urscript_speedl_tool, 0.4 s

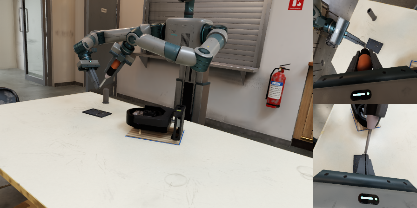R -315 307 1433, 48 80 -37, -60 -1 -80, 1. L -236 208 1372, -51 76 40, 86 49 15, 35. Base. Camera 475, 2 26 97, 100 -8 0

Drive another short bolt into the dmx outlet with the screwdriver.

speedl(in_tool([0.000, 0.000, 0.000, 0.00, 0.00, 0.00]), a=5) # right
rq_move(254) # right
speedl(in_tool([0.000, 0.000, 0.000, 0.01, 0.00, 0.02]), a=5) # left
rq_move(204) # left
set_base([0.000, 0.000, 0.000])
